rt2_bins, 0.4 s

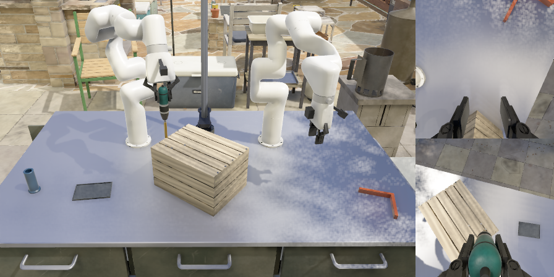R 382 -149 406, 41 11 -90, 27 -96 0, 34. L 401 431 249, 0 0 -100, 98 17 0, 50. Camera 1581 5 976, -85 1 -53, 1 100 0

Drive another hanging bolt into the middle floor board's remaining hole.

0 130 126 121 128 128 128 255 128 128 128 128 128 128 111
